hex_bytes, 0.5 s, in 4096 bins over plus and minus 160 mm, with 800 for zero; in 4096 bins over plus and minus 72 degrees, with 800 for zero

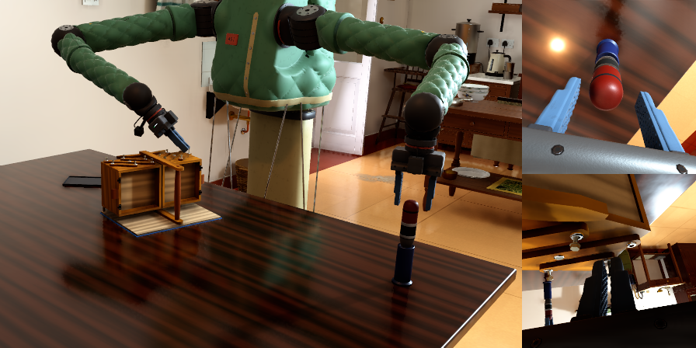R -212 451 1863, 71 70 -8, 12 -1 99, 6. L 371 429 1356, 0 100 0, 93 0 -38, 59. Camera 631, 1 27 96, 100 -5 0

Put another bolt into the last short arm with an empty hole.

8027FB80D800800800FFF800801800800800800762
